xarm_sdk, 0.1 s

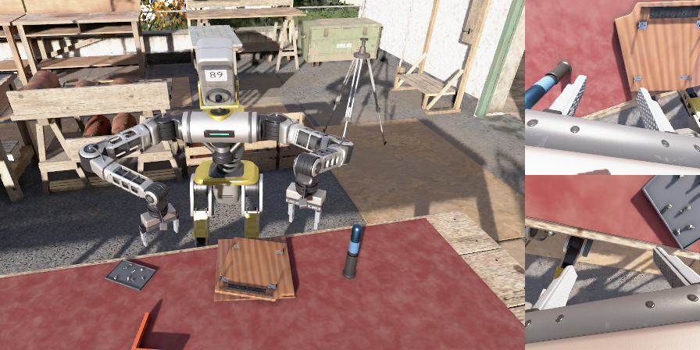R 374 -203 87, -11 -9 -99, 62 -79 0, 110. L 491 299 254, -1 1 -100, -42 -91 0, 72. Base. Camera 1407 168 1005, -85 0 -53, 0 100 0
right.set_servo_cartesian([373.8, -203.4, 87.3, -180.0, 8.2, 38.1])
right.set_gripper_position(848)
left.set_servo_cartesian([490.8, 299.1, 254.1, -179.9, 0.5, -25.0])
left.set_gripper_position(558)
base.move(0.0, 0.0, 0.0)

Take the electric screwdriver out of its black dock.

right.set_servo_cartesian([373.3, -203.9, 86.4, -179.9, 8.4, 38.2])
left.set_servo_cartesian([487.0, 332.4, 273.1, -180.1, 1.0, -41.0])
